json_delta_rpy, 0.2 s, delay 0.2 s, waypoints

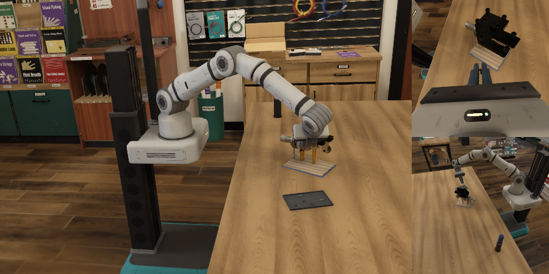R 601 -239 171, -11 74 -67, 99 15 1, 6. Base. Camera 529 -1617 758, -19 91 -38, 98 18 -7

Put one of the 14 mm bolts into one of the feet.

{"arm": {"position": {"x": -2.5, "y": 70.7, "z": 30.0}, "rotation": {"roll": 23.5, "pitch": 3.6, "yaw": -14.4}, "grip": 0.00}, "base": {"forward": 0.0, "left": -0.1, "turn_left": 0.0}}
